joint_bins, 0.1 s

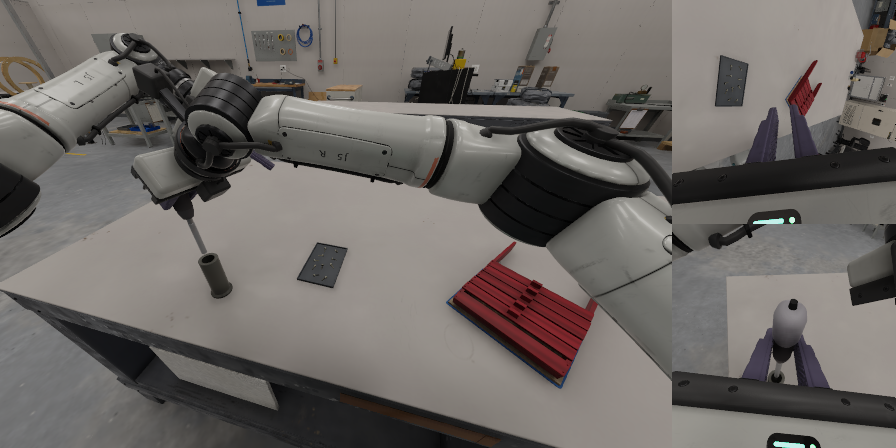R joints 104 -8 -84 74 -104 48 32, 503 300 250, 41 71 -57, 86 -50 0, 29. L joints 103 27 -77 33 -47 99 31, 605 150 288, -2 -79 -61, 20 -61 77, 19. Torso joints 215. Base. Camera 158 3 441, 82 3 -57, 4 -100 0

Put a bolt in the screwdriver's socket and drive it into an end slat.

128 128 128 128 128 128 128 39 128 128 128 128 128 128 128 37 128 128 128 128
